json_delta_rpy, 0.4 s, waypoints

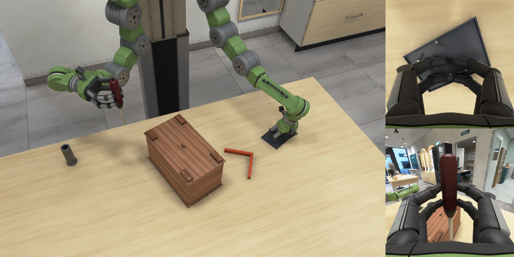R 480 -325 1196, 71 70 7, 71 -71 -3, 23, tips 19 -20 145, 18 19 145, -18 19 145, -18 -20 145. L 558 378 769, -18 2 -98, 10 100 0, 10, tips 18 13 131, 18 -13 130, -18 -13 131, -18 14 131. Base. Camera 1341 -361 1988, -61 23 -76, 34 94 0

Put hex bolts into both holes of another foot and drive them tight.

{"right": {"position": {"x": -0.6, "y": -0.1, "z": 0.7}, "grip": 0.06, "thumb": {"thumb_x": 0.0, "thumb_y": 21.7, "thumb_z": -9.4}, "index": {"index_x": 0.0, "index_y": -34.7, "index_z": -18.8}, "middle": {"middle_x": 0.0, "middle_y": -34.6, "middle_z": -18.8}, "ring": {"ring_x": 0.0, "ring_y": 33.2, "ring_z": -16.7}}, "left": {"position": {"x": -0.1, "y": -0.5, "z": -8.3}, "rotation": {"roll": 0.0, "pitch": -0.1, "yaw": 0.1}, "grip": 0.06, "thumb": {"thumb_x": 0.0, "thumb_y": -1.0, "thumb_z": 0.0}, "index": {"index_x": 0.0, "index_y": 2.0, "index_z": 0.0}, "middle": {"middle_x": 0.0, "middle_y": 1.1, "middle_z": -0.1}, "ring": {"ring_x": 0.0, "ring_y": -2.5, "ring_z": 0.4}}, "base": {"forward": 0.1, "left": 0.0, "turn_left": 0.0}}
